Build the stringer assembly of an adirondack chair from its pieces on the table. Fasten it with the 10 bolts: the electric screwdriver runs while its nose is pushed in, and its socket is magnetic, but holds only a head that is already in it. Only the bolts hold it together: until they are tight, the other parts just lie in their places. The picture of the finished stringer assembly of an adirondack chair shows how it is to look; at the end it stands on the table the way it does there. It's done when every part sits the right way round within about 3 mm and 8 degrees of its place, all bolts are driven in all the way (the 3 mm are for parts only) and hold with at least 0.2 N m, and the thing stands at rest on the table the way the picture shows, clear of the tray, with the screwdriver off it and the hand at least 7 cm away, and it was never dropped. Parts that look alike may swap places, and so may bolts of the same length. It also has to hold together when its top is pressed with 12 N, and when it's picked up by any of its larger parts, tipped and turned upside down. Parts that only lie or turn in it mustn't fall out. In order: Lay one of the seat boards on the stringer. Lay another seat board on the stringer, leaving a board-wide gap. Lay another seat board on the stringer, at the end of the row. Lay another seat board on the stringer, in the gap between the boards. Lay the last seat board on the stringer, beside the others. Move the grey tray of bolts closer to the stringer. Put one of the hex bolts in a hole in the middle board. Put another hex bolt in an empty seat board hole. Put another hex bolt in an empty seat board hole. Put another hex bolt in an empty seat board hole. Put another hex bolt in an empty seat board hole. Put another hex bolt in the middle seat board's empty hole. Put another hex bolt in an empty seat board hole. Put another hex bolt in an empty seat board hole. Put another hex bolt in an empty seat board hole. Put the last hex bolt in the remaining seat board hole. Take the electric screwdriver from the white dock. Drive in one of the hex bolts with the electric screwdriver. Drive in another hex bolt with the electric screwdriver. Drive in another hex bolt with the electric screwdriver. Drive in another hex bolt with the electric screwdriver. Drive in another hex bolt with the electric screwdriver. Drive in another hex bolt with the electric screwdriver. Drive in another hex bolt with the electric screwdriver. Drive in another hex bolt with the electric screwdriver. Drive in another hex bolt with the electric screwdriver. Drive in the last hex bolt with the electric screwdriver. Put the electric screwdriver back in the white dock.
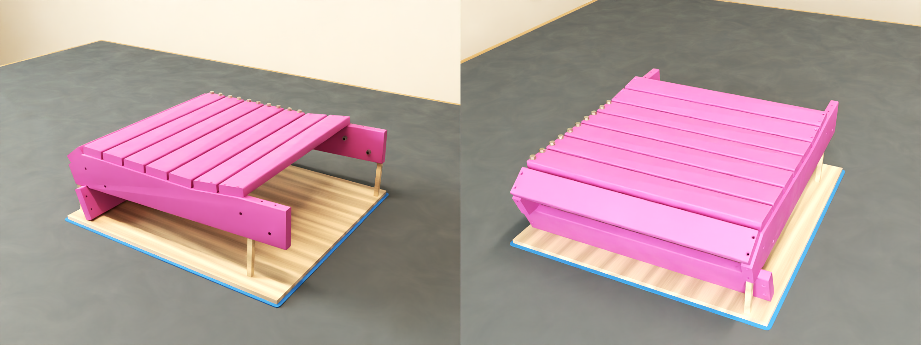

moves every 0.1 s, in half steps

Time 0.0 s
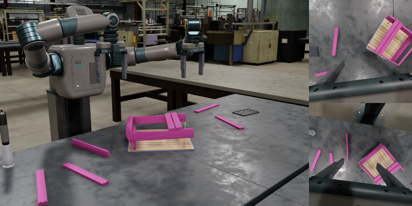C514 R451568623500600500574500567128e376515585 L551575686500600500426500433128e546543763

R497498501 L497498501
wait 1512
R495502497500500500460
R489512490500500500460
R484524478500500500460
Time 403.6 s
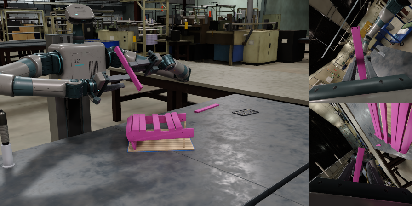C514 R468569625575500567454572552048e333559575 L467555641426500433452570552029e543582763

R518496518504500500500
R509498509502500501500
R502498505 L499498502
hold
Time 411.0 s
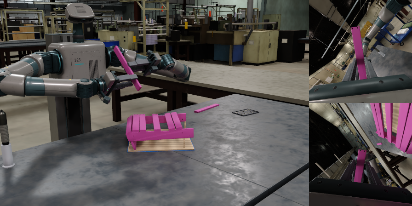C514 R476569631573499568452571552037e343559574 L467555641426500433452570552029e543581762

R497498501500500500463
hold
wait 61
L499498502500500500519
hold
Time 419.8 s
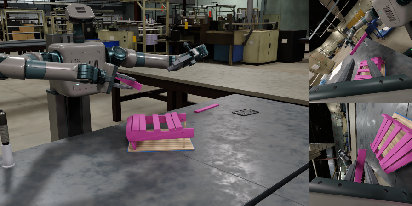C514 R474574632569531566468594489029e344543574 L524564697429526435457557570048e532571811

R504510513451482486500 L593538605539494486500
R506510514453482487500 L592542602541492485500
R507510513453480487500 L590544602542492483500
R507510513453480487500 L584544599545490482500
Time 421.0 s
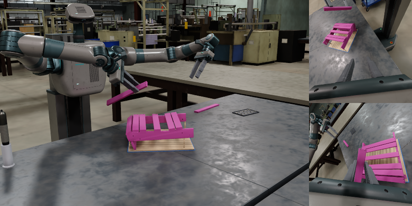C514 R479581638555564554503563422029e360522579 L560586740456580459450516585048e528558820

R509514513457468492500 L561560592543478472500
R508514515459468493500 L558564590541478472500
R509514513461466494500 L557568592539478472500
R508516515461464494500 L554572592537478472500
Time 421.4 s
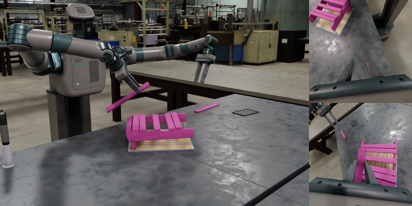C514 R481583641549573548520544412029e367516582 L570597754472592474442506581048e525555825

R510516516462464496500 L554574592537478472500
R510516516462462496500 L552578591535476471500e473470531
R510516516463462497500e560474528 L551582591532478472500
R509518518463462497500 L550584588528480472500e476474526
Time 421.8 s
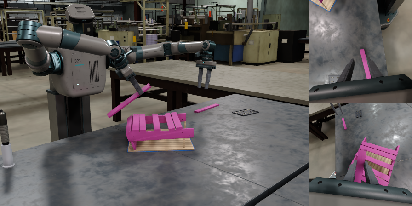C514 R483586643542581541539525411029e375513585 L578609768488599489433500574048e521549830

R508518520465460498500 L547580584523484476500
R510520521465460498500 L543576580517488480500
R511520519466458501500 L536566570512490486500
R509522518468458502500 L529554557508494488500
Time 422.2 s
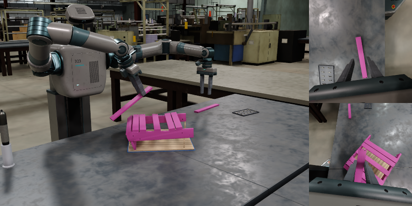C514 R484589646534588534558509419029e384510590 L585621780498600498428500569048e518545833

R509522518468458502500 L520540544505496494500
R507522517470458503500 L513528531
R508522515470456503500 L508514520
R506524514471456503500e564494533 L504506511
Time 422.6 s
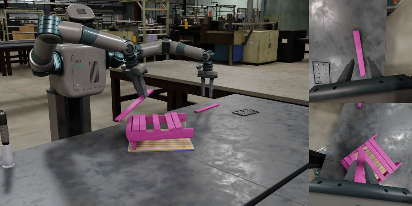C514 R486593649526593526575498433029e393509594 L587626784500600499427501569048e518545833

R508526515473454504500
R508528515474454507500
R507530517474454507500
R509532518476454508500
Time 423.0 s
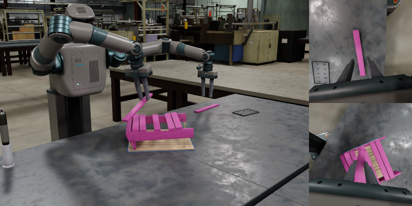C514 R488598651518597518589493454029e402509599 L588626785500600500427500569048e518544833

R508534520476454508500
R508536520477454511500
R509540518478452512500
R509544518480454512500
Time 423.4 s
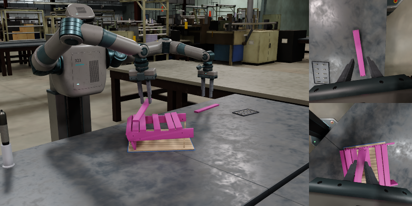C514 R489604654509599510597494479029e412511605 L588626785500600500427501569048e518544833

R510550516483456512500
R511552514484460510500e563528543
R510556512487468509500 Le503512499
R506556510489474508500
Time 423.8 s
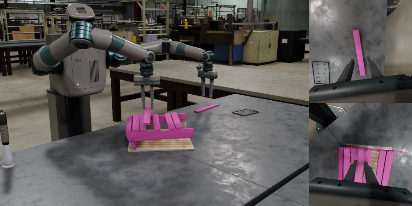C514 R491612656502600503600498499029e421515610 L587626785500600500427500569048e518544833

R504548506
R501536503496490503500
R498522499
hold
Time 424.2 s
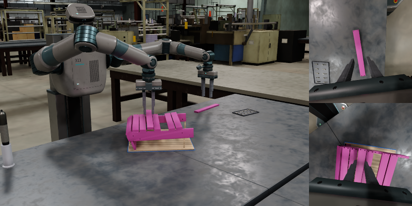C514 R492618656499600501600500505029e425519613 L588626785500600500427501569048e518545833

hold
R497498501498500499500
hold
hold
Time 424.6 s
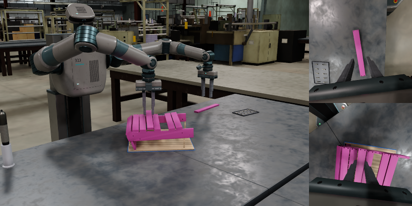C514 R492619657500600501600500505029e425519613 L588626785500600500427501569048e518545833

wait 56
R497500496498500499500
R497504492496502498500
R498506490494502499500
hold
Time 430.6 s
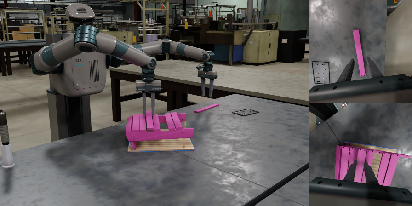C514 R492619656500600500600500505029e425519613 L588626785500600500427501569048e518545833

R497500496
hold
hold
hold
hold
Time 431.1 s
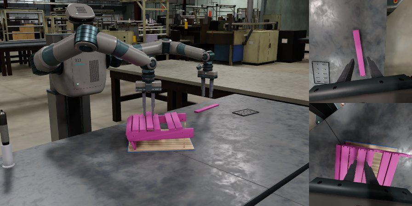C514 R492619655500600498600500504029e426519613 L588626785500600500427501569048e518545833

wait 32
R497502501
R497506501
R497508501
R497508501
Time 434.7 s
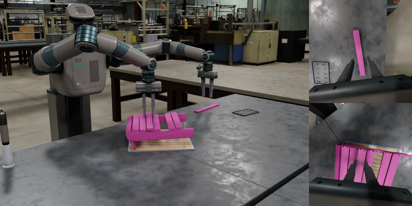C514 R492621655500600498600500504029e426520613 L588626785500600500427501569048e518545833

R497506501
R497504501
R497502501
R497502501
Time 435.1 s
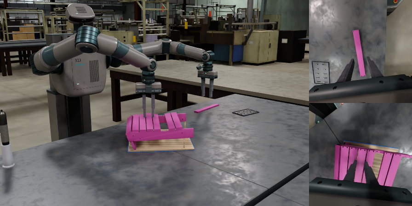C514 R492622655500600498600500504029e426520613 L588626785500600500427501569048e518545833

hold
R497502501
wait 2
R497500501503500499500
hold
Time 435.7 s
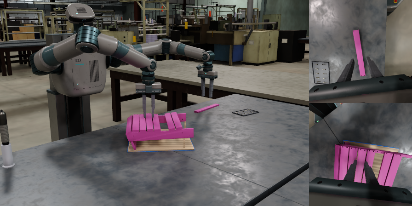C514 R492622655500600497600500504029e427520614 L588626785500600500427501569048e518545833

hold
hold
hold
hold
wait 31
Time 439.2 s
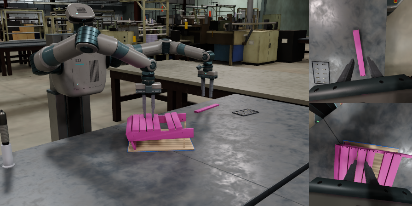C514 R492622655500600497600500504029e427520613 L588626785500600500427501569048e518545833

R496498500503500499514
R496498500503500499507
R496498500
R497498501500500500500
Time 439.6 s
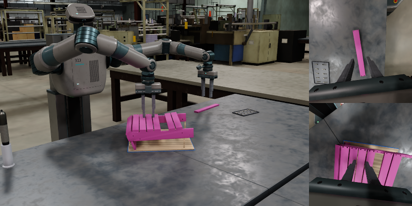C514 R492622655500600499600500504036e426521613 L587626785500600500427501569048e518545833

hold
hold
hold
R498492495
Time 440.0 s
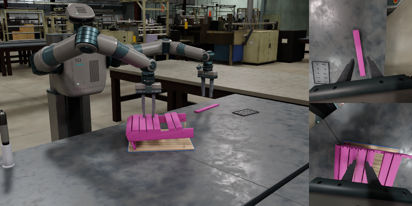C514 R492622655500600498600500504036e426521613 L588626785500600500427501569048e518545833

R498484490
R497484483
R498488477
R498496454
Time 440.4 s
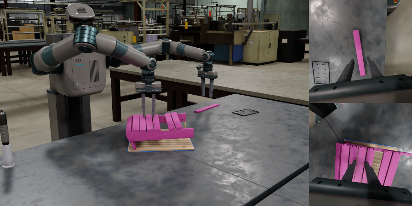C514 R492620653500600498600500504036e425520612 L587626785500600500427501569048e518545833

R503500428500500500473
R504500399
R505498379
R504498368e463522459
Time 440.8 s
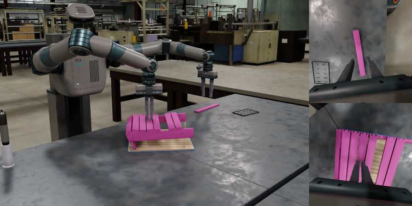C514 R493620638500600499600500505008e421523607 L588626785500600499427501569048e518545833

R503498365
R500498372
R498496385
R499496405
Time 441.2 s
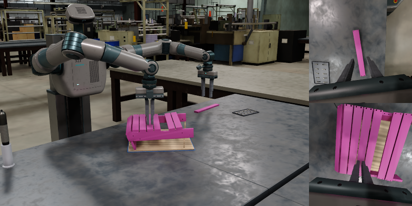C514 R494620619500600499600500505008e415526601 L587626785500600500427501569048e518545833

R497498427
R498502454
R499506475
R499510488
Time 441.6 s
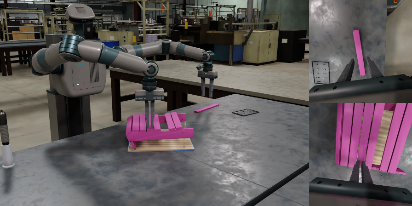C514 R494621611500600499600500505008e413528598 L588626785500600499427501569048e518545833

R498510495
R496508498
R496506498
hold
hold
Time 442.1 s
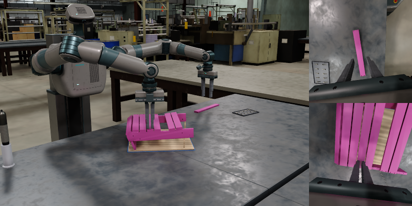C514 R494622611500600498600500505008e413529598 L587626785500600499427501569048e518545833

hold
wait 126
R497496501 L496504498
R496486500 L497516496
R490466497 L496534496
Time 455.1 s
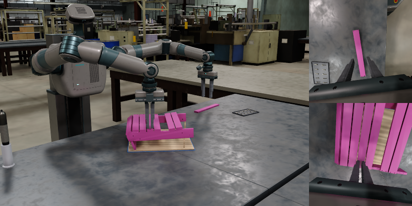C514 R494621611500600498600500504008e413529598 L587628784500600500427501569048e518545833

R482442495 L496550498
R463428493e466452492 L496558500
R440422490 L496556500
R413426485 L498548499
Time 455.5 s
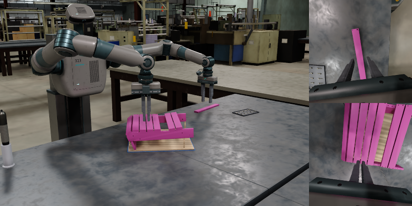C514 R489611610500600498600500505008e408522597 L587636784500600500427500569048e519547832

R389438480 L498538499
R375452477502500501500 L498526499
R367464475e382466458
R364474476 L498506499
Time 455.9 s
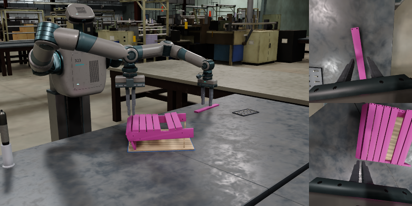C514 R471604606501600498600499505008e392515590 L587641784500600500427500569048e520549831

R363482478
R363492478
R361498477e376496471
R361504477
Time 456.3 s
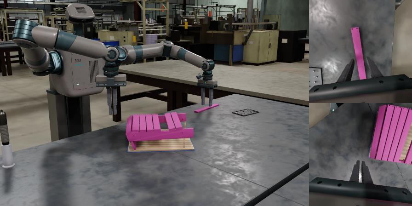C514 R450603602501600498600499505008e372513584 L587641784500600499427501569048e520549831

R365504479
R373506481e384508486
R382506485502500501500
R397506486
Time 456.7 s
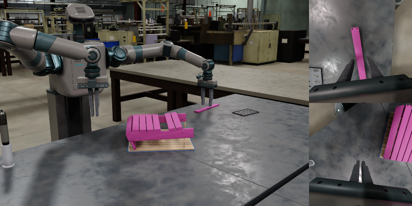C514 R431604599501600499600499505008e353513582 L587641784500600499427501569048e520549831

R412504487
R431502490501500503500
R447502493
R464502495
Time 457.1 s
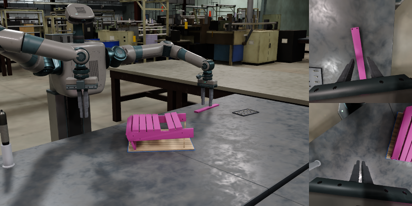C514 R421604598500600499600500505008e341516581 L587641784500600500427501569048e520549831

hold
hold
hold
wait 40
L498500499
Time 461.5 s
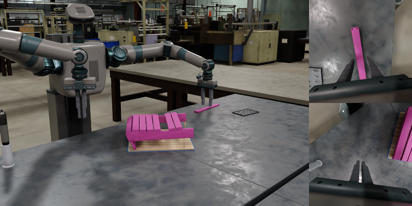C514 R419604597500600499600500505008e339516581 L587641784500600500427501569048e520549831

L501508498
L501516498500500500494
L501522498
L500522500
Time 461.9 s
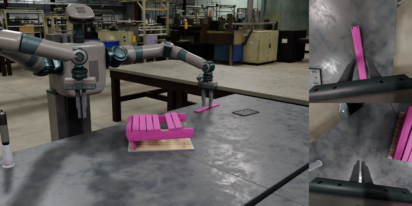C514 R419604597500600499600500505008e339516581 L588644784500600500427500569042e521550830

L498518499
L498514499
hold
hold
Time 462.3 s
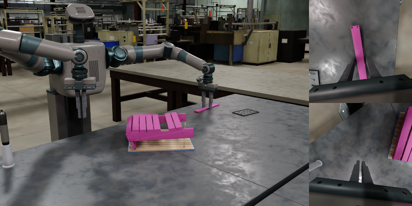C514 R419604597500600499600500505008e339516581 L588646784500600500427500569042e521552830

hold
L497498501500500500460
L497496501500500500460
L497496501500500500460
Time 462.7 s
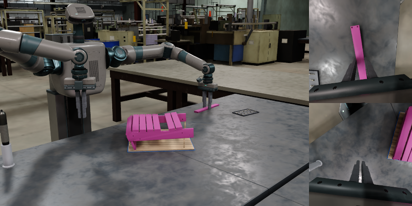C514 R419604597500600499600500505008e339516581 L588646784500600500427500569029e521552830

hold
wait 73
R497498501500500500540
R500494504501500498500 L498486499
R506488510501502498500 L498474499
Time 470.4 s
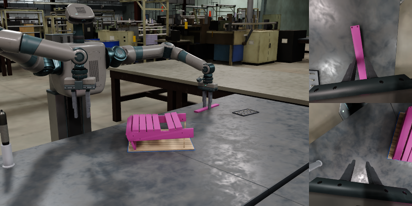C514 R420604598500600499600500505048e339516581 L588646784500600500427500569029e521552830

R517480515504504496500e513484505 L498450495
R527472522505508494500 L494430490497498501500
R543466531510514489500 L486406479495496506500
R554462539513520487500 L474388471491494509500
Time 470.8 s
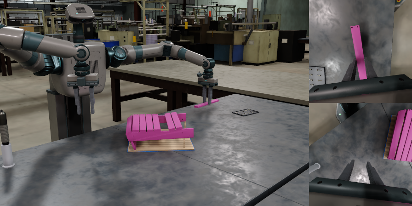C514 R424600601503600502600497500048e340514582 L587636782499600498426500568029e520549831

R564460546517524484500 L465378458487492516500
R568460548520528483500 L457380447483490520500
R563464548522530482500 L451388437480486526500
R561466544523530480500e509500500 L444398429478484529500
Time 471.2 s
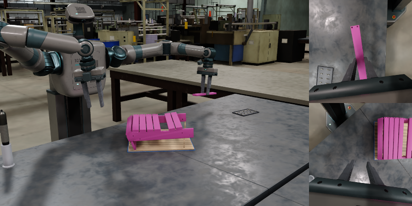C514 R435594608512599511598489485048e344513582 L581618774489599489423498563029e520547831

R553468541525530481500 L438402424477484531500
R553470536525530481500 L432406418477484531500
R550472534527530482500 L427410414478484534500
R547476535529530483500 L425416408477484536500
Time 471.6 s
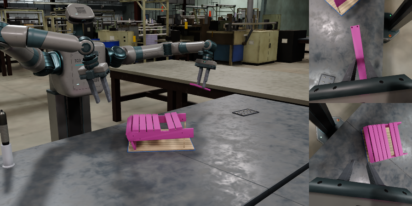C514 R443590614524595521593484467048e345513582 L572604761475594476418492557029e521550830

R544476533530530484500 L425424404477484537500
R542476532530530484500 L424428401478484538500
R537476528531530487500e492518494 L422434398478484538500
R534476526531528487500 L418436396481486537500
